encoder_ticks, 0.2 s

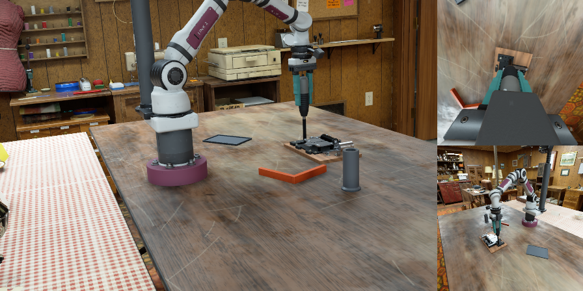R joints -13 38 82 -20 70 -103, 453 99 151, 0 -1 -100, 99 11 0, 32. Camera -315 -1402 450, 29 92 -25, 95 -32 -7
1904,2478,2986,1817,2849,881,32

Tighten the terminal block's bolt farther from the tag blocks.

1903,2480,2989,1818,2843,884,0
